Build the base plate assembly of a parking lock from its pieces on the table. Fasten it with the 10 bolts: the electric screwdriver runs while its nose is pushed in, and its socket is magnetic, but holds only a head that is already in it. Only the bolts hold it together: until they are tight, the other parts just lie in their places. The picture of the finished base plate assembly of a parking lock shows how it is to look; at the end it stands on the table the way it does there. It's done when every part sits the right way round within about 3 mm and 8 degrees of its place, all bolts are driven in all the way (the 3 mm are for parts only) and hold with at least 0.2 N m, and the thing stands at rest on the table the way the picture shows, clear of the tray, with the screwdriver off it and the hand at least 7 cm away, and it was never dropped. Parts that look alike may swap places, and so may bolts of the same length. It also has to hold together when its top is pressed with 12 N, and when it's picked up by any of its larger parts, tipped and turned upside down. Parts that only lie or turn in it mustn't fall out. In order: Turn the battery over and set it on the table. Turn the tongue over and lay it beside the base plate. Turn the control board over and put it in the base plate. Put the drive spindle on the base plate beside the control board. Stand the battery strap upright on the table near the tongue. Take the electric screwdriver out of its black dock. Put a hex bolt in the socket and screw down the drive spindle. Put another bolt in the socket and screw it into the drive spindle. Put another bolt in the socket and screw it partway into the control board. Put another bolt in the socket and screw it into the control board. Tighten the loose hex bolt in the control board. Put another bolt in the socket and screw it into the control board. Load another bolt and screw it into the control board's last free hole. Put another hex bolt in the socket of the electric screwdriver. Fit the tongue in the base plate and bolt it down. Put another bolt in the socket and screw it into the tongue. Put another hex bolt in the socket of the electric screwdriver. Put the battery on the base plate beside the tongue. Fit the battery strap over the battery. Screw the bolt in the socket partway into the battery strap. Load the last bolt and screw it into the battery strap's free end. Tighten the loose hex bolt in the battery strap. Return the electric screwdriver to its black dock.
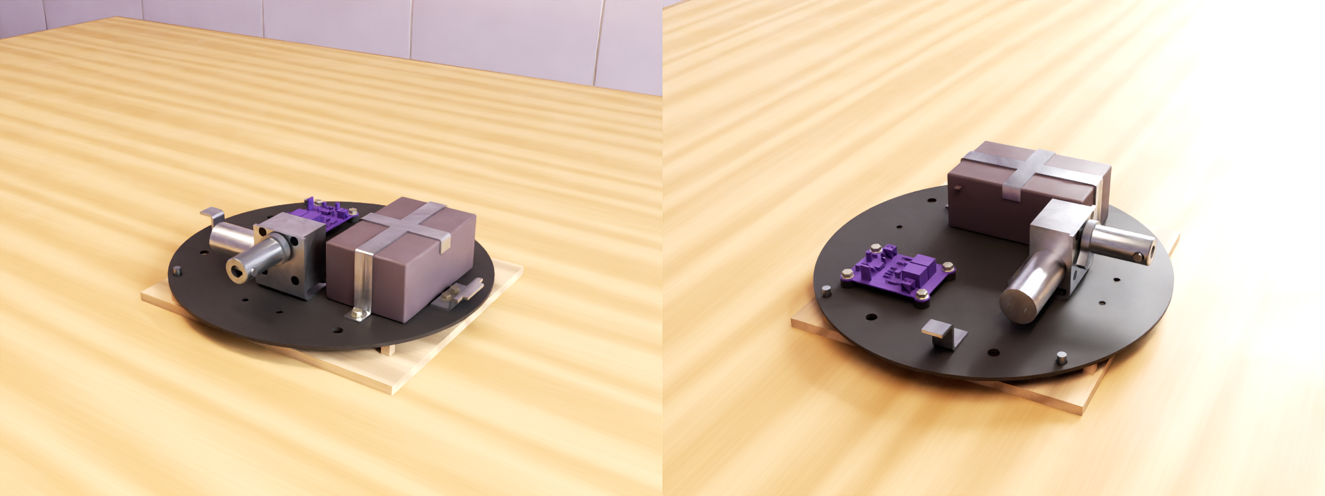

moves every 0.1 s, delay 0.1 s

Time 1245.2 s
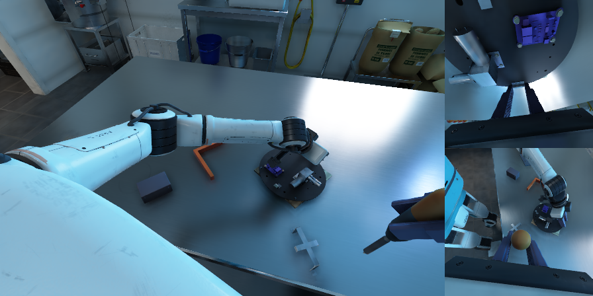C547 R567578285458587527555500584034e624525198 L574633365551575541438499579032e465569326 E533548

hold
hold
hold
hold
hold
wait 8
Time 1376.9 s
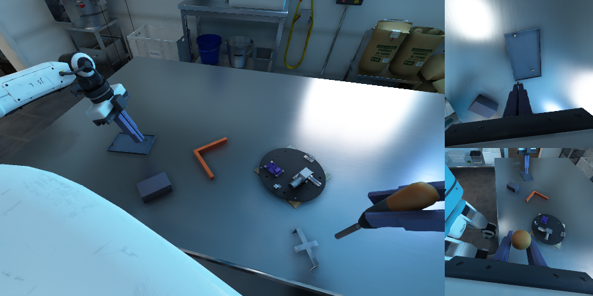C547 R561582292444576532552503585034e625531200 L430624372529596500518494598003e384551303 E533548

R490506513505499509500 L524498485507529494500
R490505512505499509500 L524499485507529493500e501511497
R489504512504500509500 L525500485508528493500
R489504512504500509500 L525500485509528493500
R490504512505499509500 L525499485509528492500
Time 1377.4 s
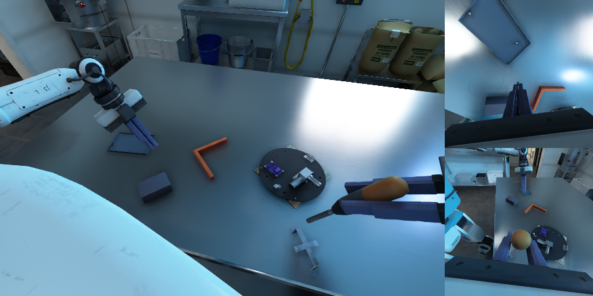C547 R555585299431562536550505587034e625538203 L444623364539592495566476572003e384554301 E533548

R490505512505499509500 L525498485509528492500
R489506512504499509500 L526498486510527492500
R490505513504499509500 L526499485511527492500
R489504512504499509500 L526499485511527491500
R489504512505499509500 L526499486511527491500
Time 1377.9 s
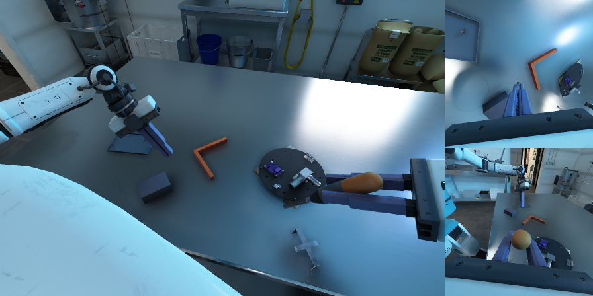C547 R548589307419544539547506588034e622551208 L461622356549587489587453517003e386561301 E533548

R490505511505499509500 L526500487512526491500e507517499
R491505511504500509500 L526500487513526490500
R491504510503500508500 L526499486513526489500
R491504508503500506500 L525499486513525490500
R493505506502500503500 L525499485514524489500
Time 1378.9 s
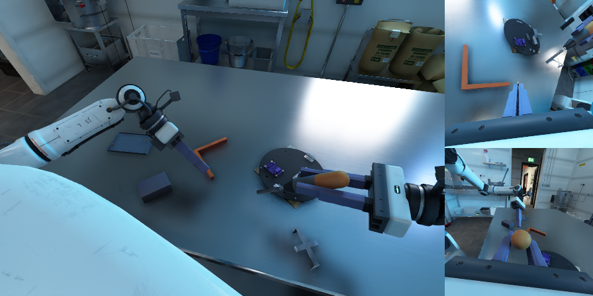C547 R539595315413526541544507589034e616564215 L491621339564573478531449420003e394576300 E533547

R495504502 L525499486516522488500
R497503501 L525499486517522487500
R498502501 L525498485518521487500e513516496
L524499485518520487500
L522501487517519487500
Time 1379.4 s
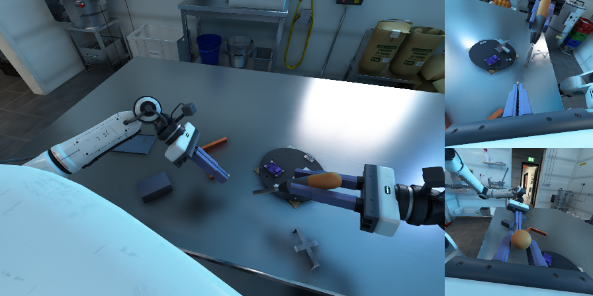C547 R538596315413526541544507589034e616565216 L503620331570566473488474404003e400583299 E533547

L520504488515517489500
L518509489512513492500
L516513490507508494500
L514515493503504497500
L511513496
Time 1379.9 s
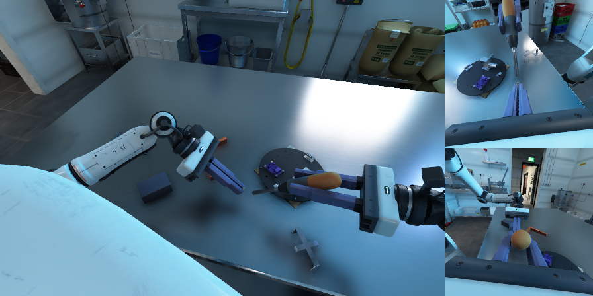C547 R538596315413526541544507589034e616565216 L514624325573561469462499408003e406590297 E533547

L507508497
L504504498
hold
hold
hold
L499500500501500500500
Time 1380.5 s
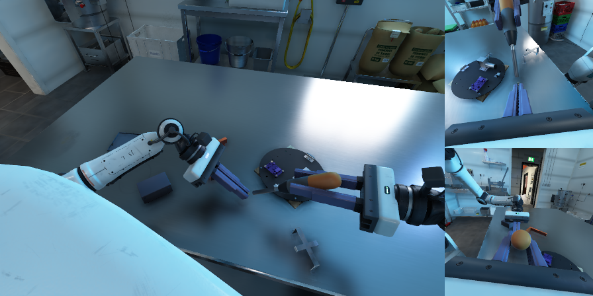C547 R538596315413526541544507589034e616565216 L517628324573561469462499408003e409592296 E533548

hold
L500500500
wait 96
R500500500
R499502500
R498504500
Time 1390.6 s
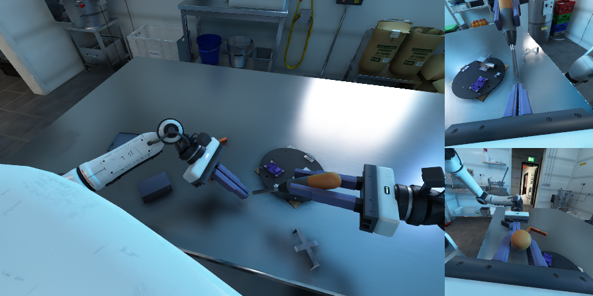C547 R538597315413526541544507589034e615566216 L517628324573561470462500408003e409592296 E533547

R498506500
R497507501
R496506501
R496504501
R497505501
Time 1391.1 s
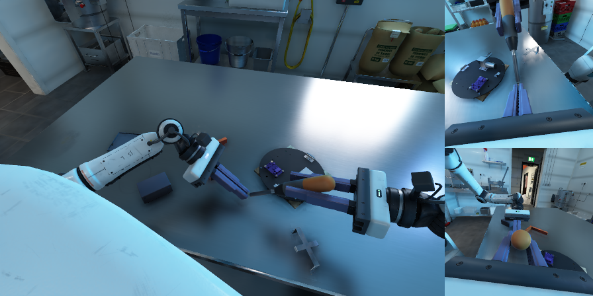C547 R536600316413526541544507589034e614568217 L516628324573561470462500408003e409592296 E533548

R497504501 L501499499500500500496
R497504501
R497503501 L502497499
L502497499499500498509
hold
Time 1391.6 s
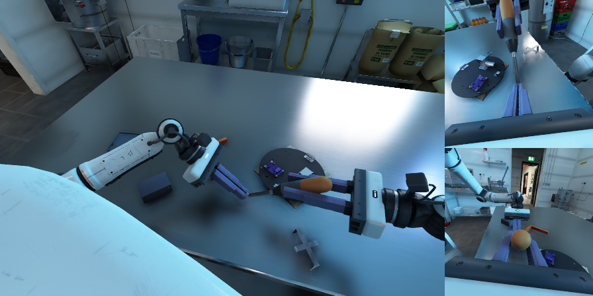C547 R535602316413526541544507589034e614568217 L516628324573562470462500408002e408592296 E533547

R498501500 L502498499500500499497
hold
R500499499
R502496498 L502497499500501499509
R504492497 L501498499500500499509
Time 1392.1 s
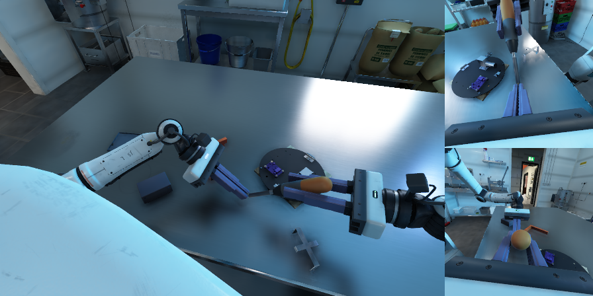C547 R536601316413526541544507589034e614568217 L516628324573561470462500408003e408592296 E533548

R505489498
R504489499
R502491500
R500495500
hold
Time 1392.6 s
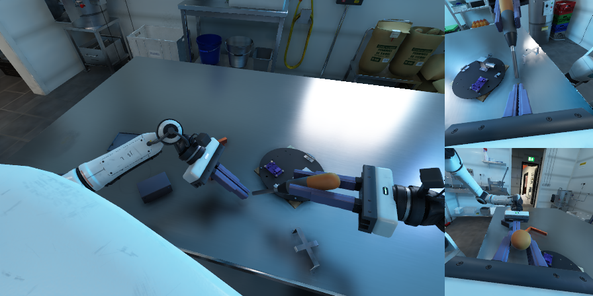C547 R537597315413526541544507589034e615566216 L517628324573561470462500408003e408592296 E533548

hold
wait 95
R499501500
R497502501
R495503501
R494504501
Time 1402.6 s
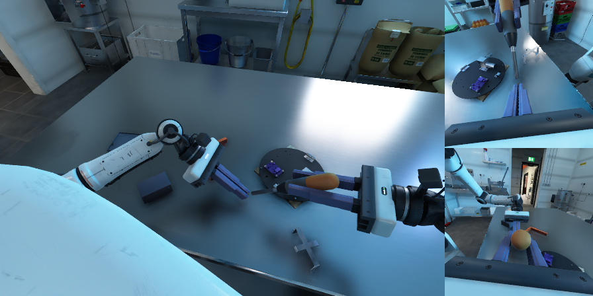C547 R537597316413526541544507589034e615566216 L517628324573561470462500408003e408592296 E533547

R494505501 L500499500
R495505502
R495505502 L500499500500500500496
R494506502
R494505501
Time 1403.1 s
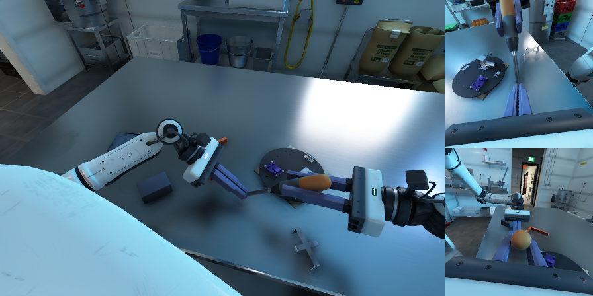C547 R534600317413526541544507589034e614568218 L516628324573562470462500407003e408592296 E533547

R495504501 L503496498499501499509
hold
L504496499500500498497
hold
hold
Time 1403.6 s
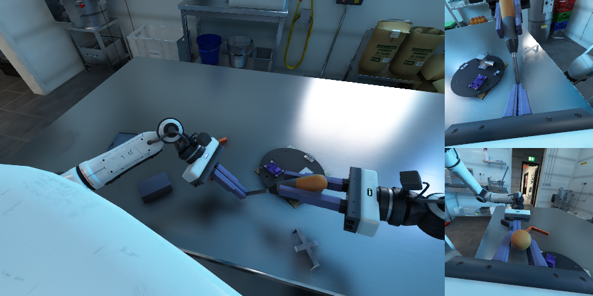C547 R533601317413526541544506589034e613568219 L516629324572563470462499408002e408591296 E533548

R499500499500500500500 L504496499499500497509
R501498498 L504495498500500498497
R501497498 L503495499500500498500
R501498499
L502498500500500499509
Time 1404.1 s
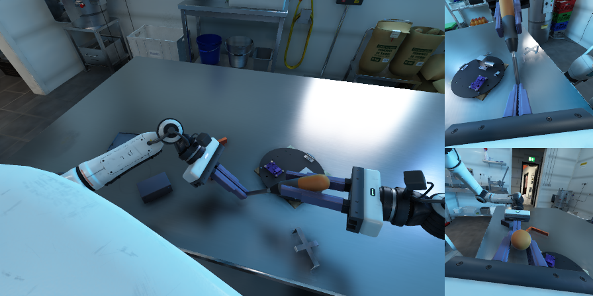C547 R534600317413526541544506589034e614568218 L516628324572562470462500408002e408592296 E533548

L501499500500500499509
L501498500500500499509
hold
L501499500500500500509
hold
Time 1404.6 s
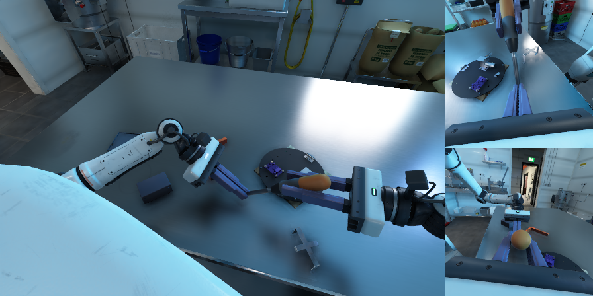C547 R534600317413526541544506589034e614568218 L516628324573561470462500408003e408592296 E533547

hold
hold
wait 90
L501499500500500499515
L501499500500500499507
hold
